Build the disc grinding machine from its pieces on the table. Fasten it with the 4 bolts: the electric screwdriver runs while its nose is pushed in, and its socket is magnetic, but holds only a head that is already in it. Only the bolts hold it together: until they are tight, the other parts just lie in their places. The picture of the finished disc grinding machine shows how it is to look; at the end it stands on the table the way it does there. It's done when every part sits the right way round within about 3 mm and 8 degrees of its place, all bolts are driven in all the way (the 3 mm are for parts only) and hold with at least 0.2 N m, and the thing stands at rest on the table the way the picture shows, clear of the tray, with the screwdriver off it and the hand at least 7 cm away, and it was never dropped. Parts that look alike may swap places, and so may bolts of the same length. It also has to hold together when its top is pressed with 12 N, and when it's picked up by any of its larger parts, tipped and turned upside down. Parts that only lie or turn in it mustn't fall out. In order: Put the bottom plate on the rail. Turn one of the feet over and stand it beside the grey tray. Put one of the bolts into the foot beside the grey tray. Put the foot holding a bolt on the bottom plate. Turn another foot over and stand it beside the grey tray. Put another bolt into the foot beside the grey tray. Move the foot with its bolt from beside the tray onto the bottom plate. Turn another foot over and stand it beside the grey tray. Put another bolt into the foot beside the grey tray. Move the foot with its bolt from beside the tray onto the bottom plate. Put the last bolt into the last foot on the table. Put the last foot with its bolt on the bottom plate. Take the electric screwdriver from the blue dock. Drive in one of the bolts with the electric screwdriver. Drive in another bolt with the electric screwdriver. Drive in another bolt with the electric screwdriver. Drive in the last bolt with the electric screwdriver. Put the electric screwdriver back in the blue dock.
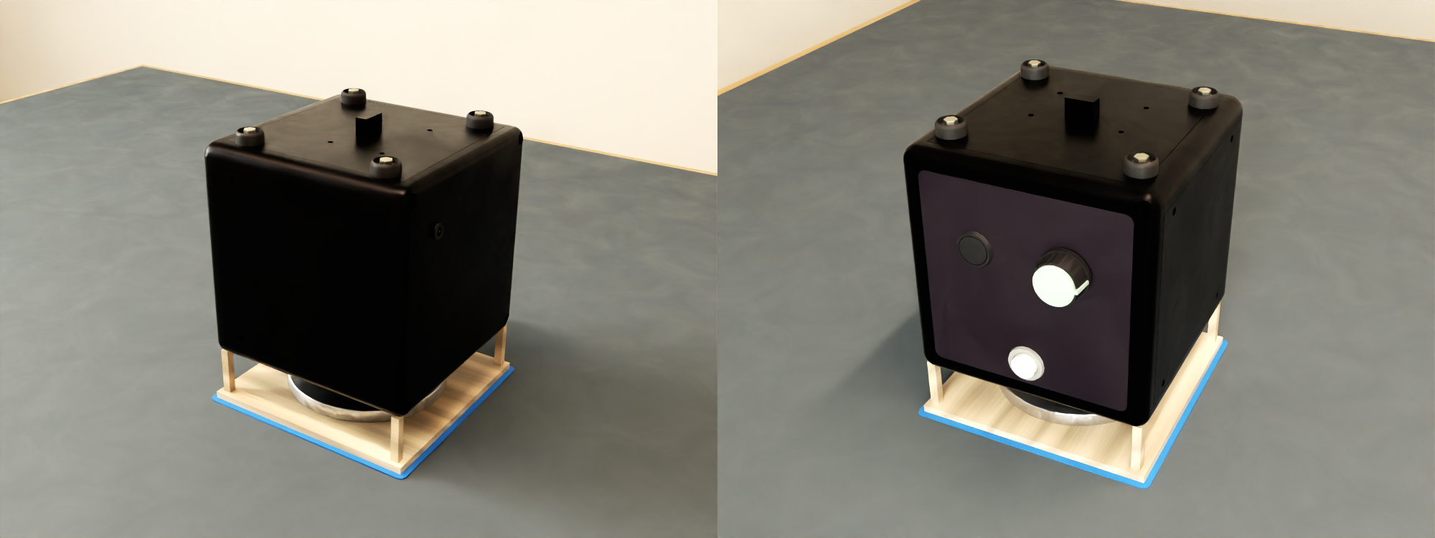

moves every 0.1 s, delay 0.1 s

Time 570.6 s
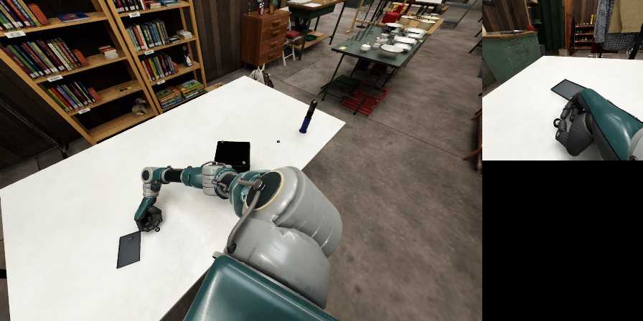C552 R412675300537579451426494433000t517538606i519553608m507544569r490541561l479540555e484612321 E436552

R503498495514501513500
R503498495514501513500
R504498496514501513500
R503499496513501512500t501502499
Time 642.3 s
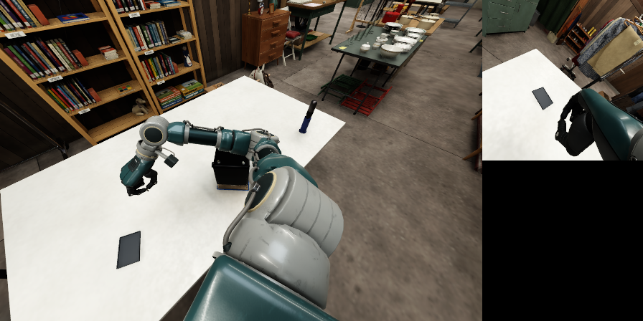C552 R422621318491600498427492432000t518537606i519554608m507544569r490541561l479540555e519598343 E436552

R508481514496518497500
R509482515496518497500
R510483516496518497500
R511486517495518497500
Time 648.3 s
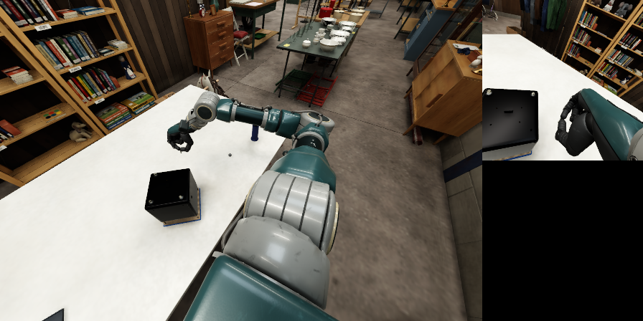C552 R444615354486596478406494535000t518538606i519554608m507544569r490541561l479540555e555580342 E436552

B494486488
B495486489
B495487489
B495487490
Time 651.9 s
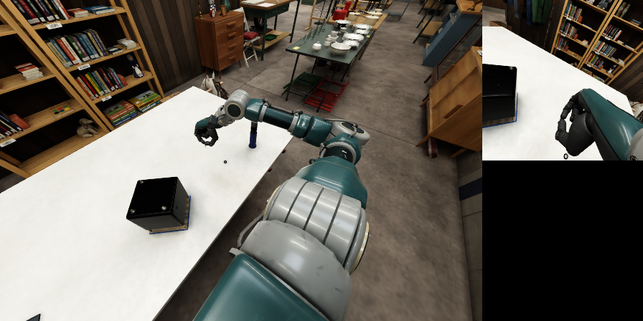C552 R474615364481596482417494556000t518538606i519554608m507544569r490541561l479540555e578580327 E450552

E588500
hold
hold
hold
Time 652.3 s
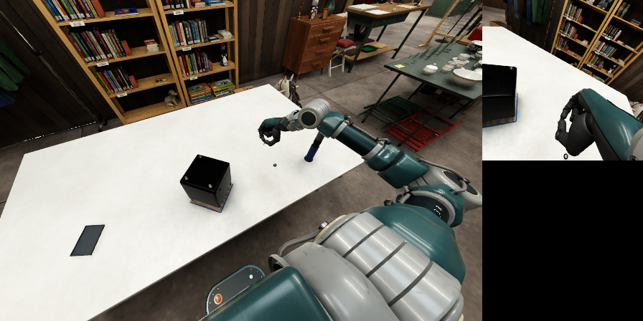C552 R527615365475596491446494584000t518538606i519554608m507544569r490541561l479540555e608580289 E473552

hold
hold
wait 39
R500498499
R506494502499501501500
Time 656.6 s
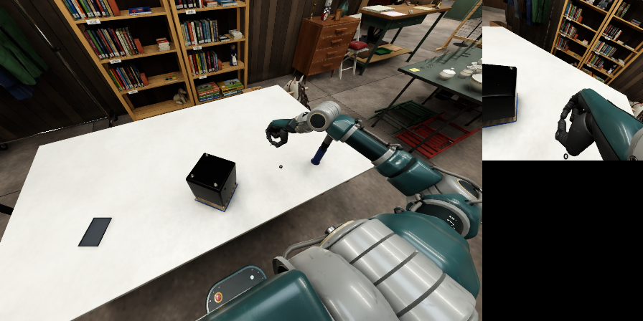C552 R531615364475596491448494585000t518538606i519554608m507544569r490541561l479540555e610580286 E475552

R512490506498502503500
R517492509498502504500
R519499511498502504500
R517510510498502504500
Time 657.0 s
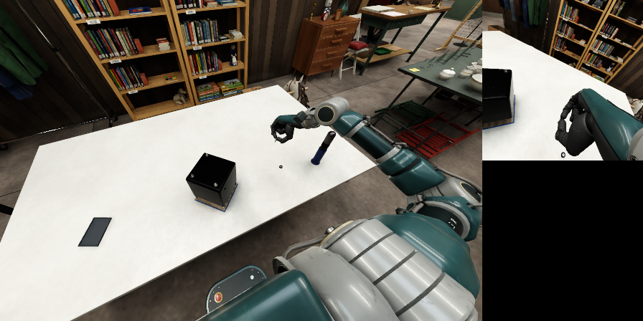C552 R537612367470595490451494587000t518538606i519554608m507544569r490541561l479540555e610581285 E475552

R514518507497502505500
R511522505497502505500
R509523505498503504500
R508524504499503504500
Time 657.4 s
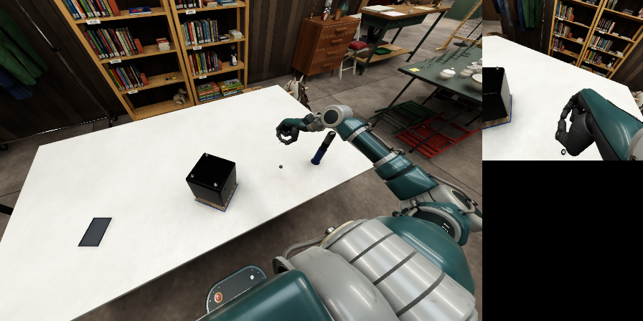C552 R542620370463592487454494588000t518538606i519554608m507544569r490541561l479540555e608586283 E475552

R508524504499502504500
R507525503498502504500
R507525503498502504500
R508525503498502504500i500498498
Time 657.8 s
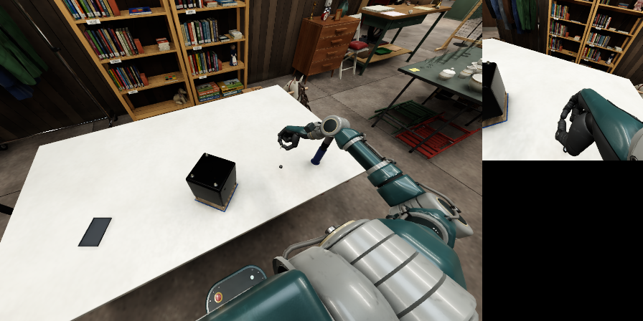C552 R545630373457589486457494590000t518538606i519554608m507544569r490541561l479540555e606592281 E475552

R508525503498502504500
R507524502499503504500
R506525502499503504500
R506525502498502504500
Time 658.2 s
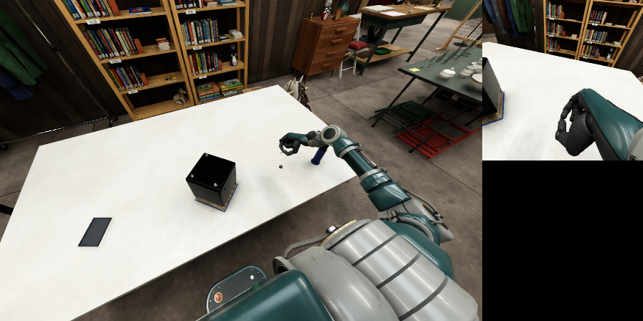C552 R549641374451586485461494592000t518538606i519554608m507544569r490541561l479540555e602598280 E475552

R506525503498502504500
R506525502499502504500
R506524502499502504500
R507524502499502504500
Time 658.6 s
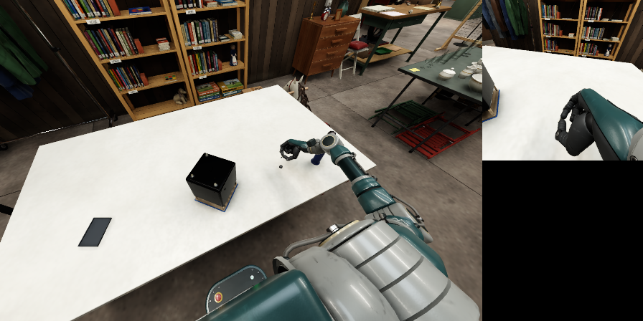C552 R551651376446583484463494593000t518538606i519554608m507544569r490541561l479540555e597605280 E475552

R507524503498502504500
R506525503498502504500
R506524503499502504500
R506524502499503504500
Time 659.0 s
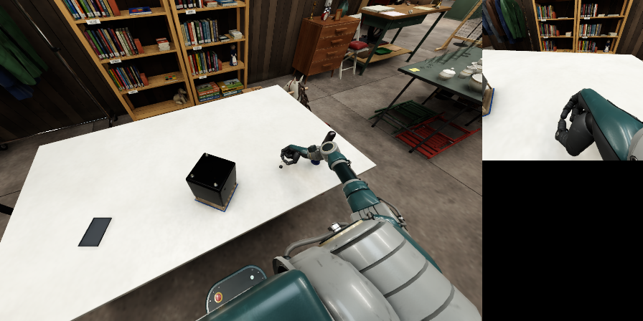C552 R554663377440578483466494594000t518538606i519554608m507544569r490541561l479540555e591610283 E475552

R506522502499503503500i500498499
R504518501499502503500
R502512500
R500506499
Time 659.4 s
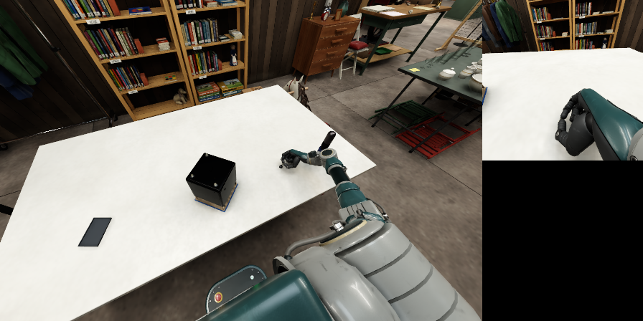C552 R556671379435574484470494595000t518538606i519554608m507544569r490541561l479540555e585613286 E475552

R500501499500500500500
hold
hold
hold
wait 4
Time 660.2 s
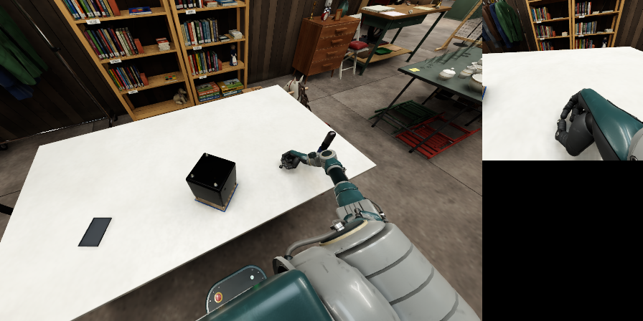C552 R556672379435574484470494595000t518538606i519554608m507544569r490541561l479540555e584613288 E475552

hold
hold
hold
R499499501
R499499502
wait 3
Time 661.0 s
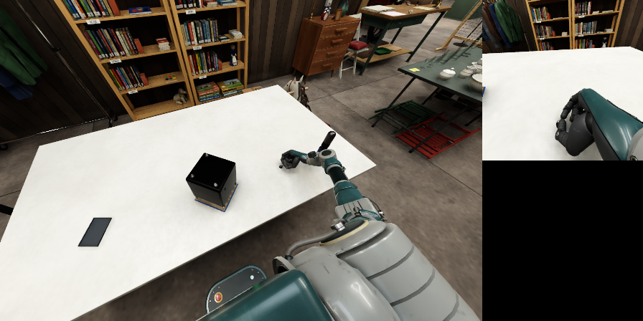C552 R556672380435574484470494595000t518538606i519554608m507544569r490541561l479540555e584613289 E475552

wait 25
Ri500498500
hold
hold
hold
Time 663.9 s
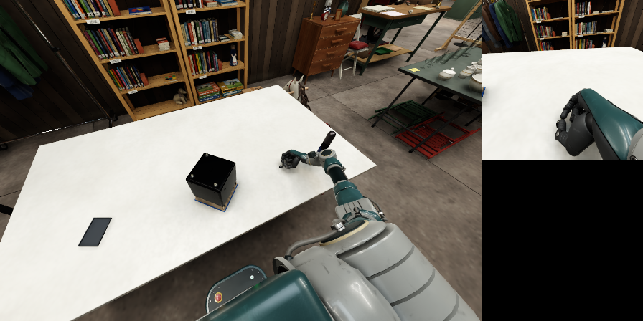C552 R556672380435574484470494595000t518538606i519554608m507544569r490541561l479540555e584613289 E475552

hold
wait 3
R500500499
R499503499i500498498
R499504499
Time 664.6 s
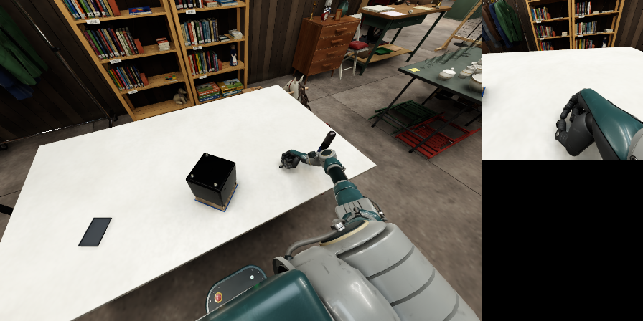C552 R556673380435574484470494595000t518538606i519554608m507544569r490541561l479540555e583613289 E475552

R500504499
R500502499
R500501499
R501500499i500498499
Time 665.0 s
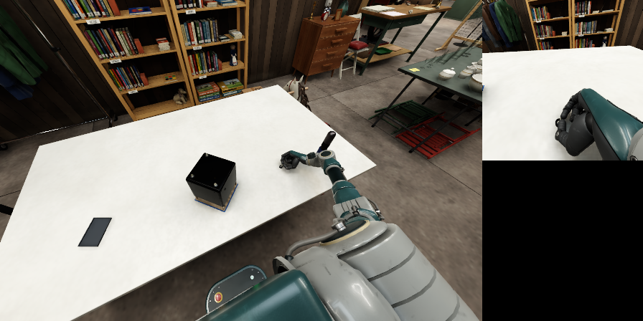C552 R556674380435574484470494595000t518538606i519554608m507544569r490541561l479540555e582614290 E475552

R501500499
R501500499
R502499499
R501499498501500496500
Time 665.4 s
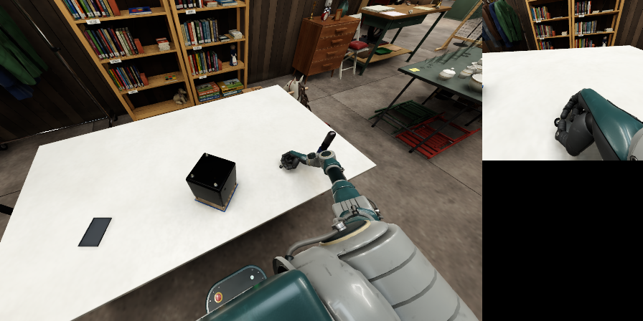C552 R557675380435574484470494595000t518538606i519554608m507544569r490541561l479540555e582613290 E475552

R499498498503501490500
R497497497505501486500e516496485
R496497497505501484500
R496498498505501483500
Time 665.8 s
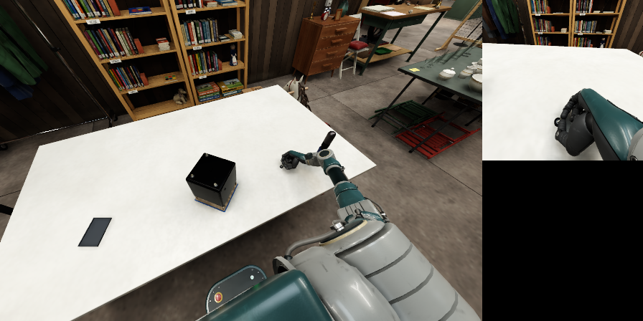C552 R557675380444582488470494595000t518538606i519554608m507544569r490541561l479540555e586613286 E475552

R495498498506501482500
R495498497506501482500
R495498497506501483500
R496498498505501486500
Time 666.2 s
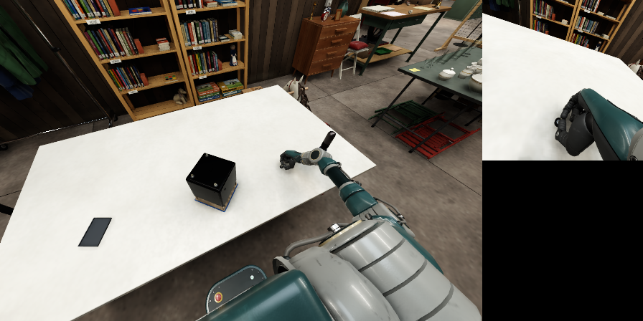C552 R557675380467594495470495595000t518538606i519554608m507544569r490541561l479540555e593609282 E475552

R496498498504500489500
R497498498503500493500
R498499498502500495500
hold
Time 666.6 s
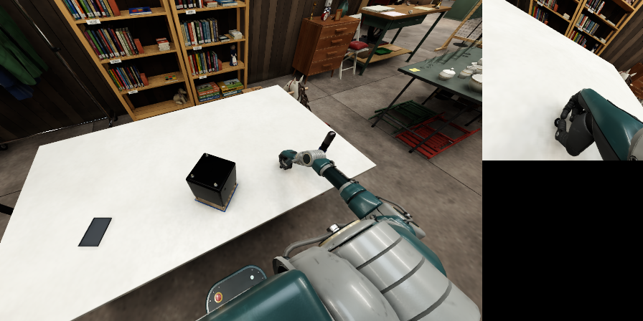C552 R556675380483599501469494595000t518538606i519554608m507544569r490541561l479540555e595607281 E475552

hold
hold
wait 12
Rt500501499i500499499
Rt500501500i500499500
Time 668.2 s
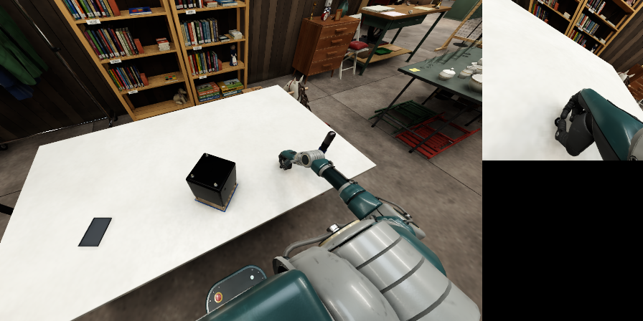C552 R556675380485599502469494595000t518538606i519554608m507544569r490541561l479540555e595607280 E475552

Rt500499500i500501500
Rt500498500i500502500
Rt500497500i500503500
Rt500497500i499503500
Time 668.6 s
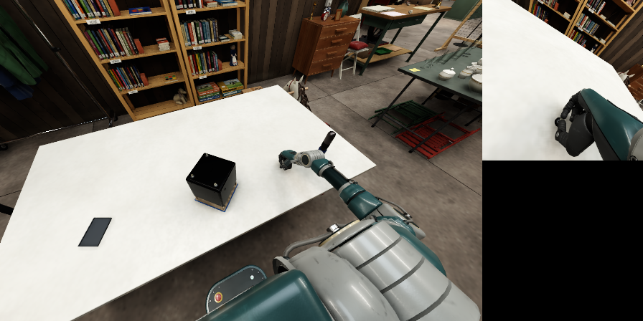C552 R556675380485599502469494595000t518537606i519555608m507544569r490541561l479540555e595607280 E475552

Rt500493500i499508500m500500501r500500501l500500501
Rt500492500i499510500m500500502r500500502l500500502
Rt500494500
Rm499500504r500500502l500500502
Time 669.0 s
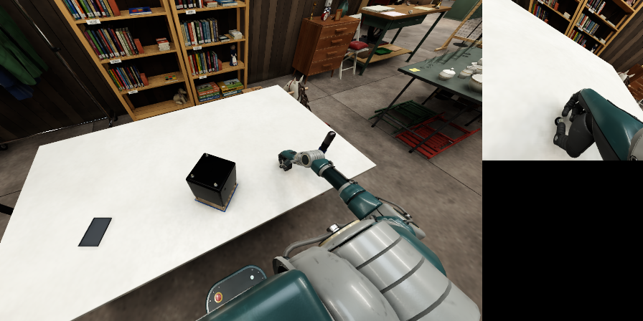C552 R556675380485599502469494595005t518532606i518560608m507544569r490541562l478540556e595607280 E475552

Rr500500502
Rr500500503l501499502
R499500499m500500501
R498502499
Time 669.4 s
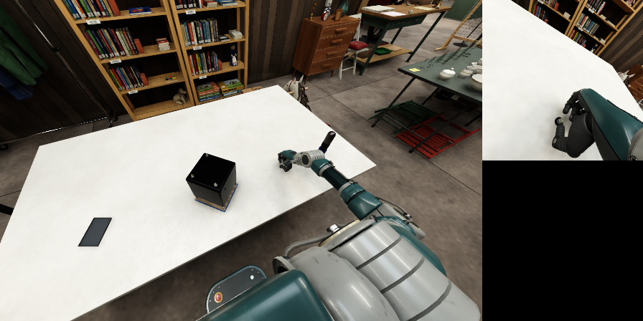C552 R556675380485599502469494595013t518528606i518567608m506544573r490541565l478540558e595607280 E475552

R497504499499500500500
R497503500
R498501500
hold
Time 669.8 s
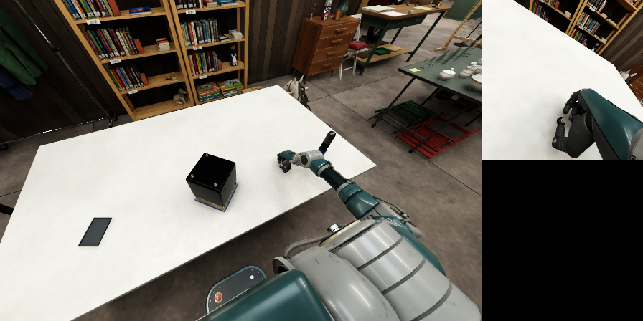C552 R555676380485599501469495595013t518528606i518567608m506544574r490541566l479539559e594608281 E475552

hold
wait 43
R499500499
R499502499
R500503499
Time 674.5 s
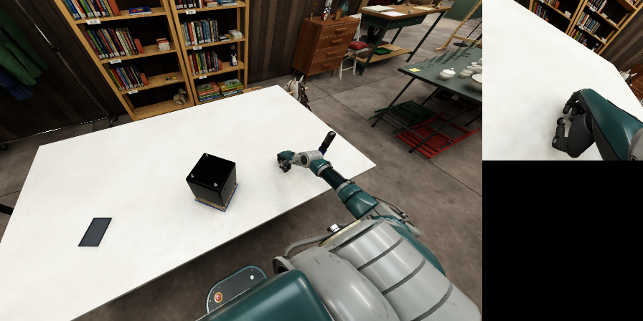C552 R555677380485599501469495595013t518528606i518567608m506544574r490541566l479539559e594608281 E475552

R500503499
R499503499
hold
hold
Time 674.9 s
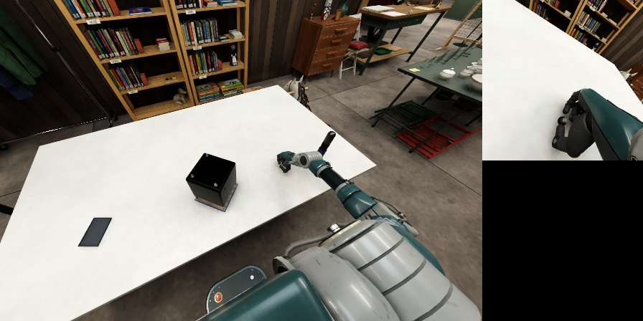C552 R555678380485599501469495595013t518528606i518567608m506544574r490541566l479539559e593609282 E475552

Rt500501501i500498500
Rt500505501i500495500
Rt500505500i500495500
Ri501495500
Ri501494500
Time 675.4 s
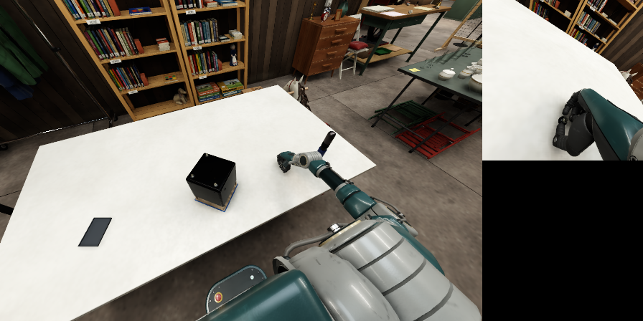C552 R555678380485599501469495595008t518531607i518563608m506544574r490541566l479539559e593609282 E475552

Rt500501500
Rt500498500i500499499r500500499
Rm500500499r500500498l500500499
Rt500499499m500500498l500500498
